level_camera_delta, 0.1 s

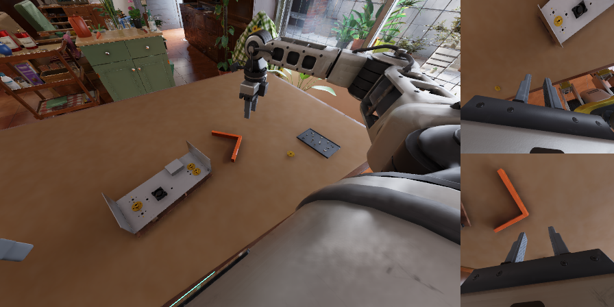R 75 338 492, -1 100 -1, 49 1 87, 45. L -317 254 35, 0 100 0, 100 0 -8, 26. Base. Head -33 50. Camera 469, 0 77 64, 100 0 0

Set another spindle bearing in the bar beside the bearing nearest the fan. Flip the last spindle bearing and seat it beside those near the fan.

R540513473500470500500 L459524479500493500500 B500500500 E501500
